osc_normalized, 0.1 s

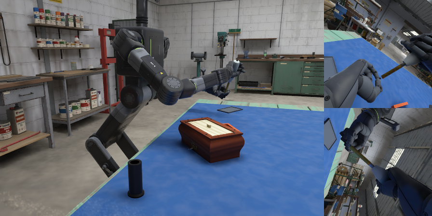R 525 149 269, 80 60 -9, -55 78 30, 0, tips 18 67 115, 21 78 126, 4 42 122, -12 59 120, -28 64 109. L 435 176 138, 51 -80 -32, -84 -54 0, 0, tips 18 -41 105, 19 -54 107, 6 -45 63, -10 -43 56, -22 -41 51. Base. Camera 594 -1248 401, -35 91 -24, 93 36 -1

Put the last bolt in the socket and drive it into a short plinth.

[0.000, 0.000, 0.000, 0.000, 0.000, 0.000, 1.00, 0.000, 0.000, 0.000, 0.000, 0.000, 0.000, 0.000, 0.000, 0.000, 0.000, 0.000, 0.000, 0.000, 0.000, 0.000, 0.000, 0.000, 0.000, 0.000, 0.000, 0.000, 0.99, 0.000, 0.000, 0.000, 0.000, 0.000, 0.000, 0.000, 0.000, 0.000, 0.000, 0.000, 0.000, 0.000, 0.000, 0.000, 0.000, 0.000, 0.000]
